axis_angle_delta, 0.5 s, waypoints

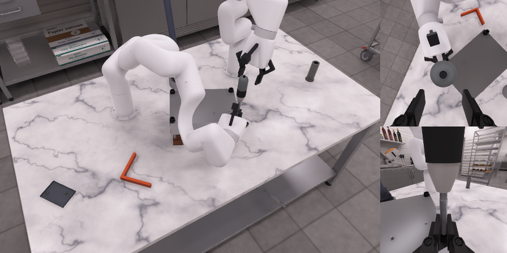R 491 11 198, -62 76 -17, 78 63 0, 10. L 462 67 354, 12 -32 -94, -93 -37 0, 64. Camera 1110 -552 1049, -58 33 -75, 49 87 0

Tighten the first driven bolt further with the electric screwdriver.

right position: 0.0 0.0 0.0; rotation: -0.30 0.95 0.07 0.4; gripper: 0.0
left position: 0.6 -1.6 -0.3; rotation: -0.81 -0.49 0.31 0.7
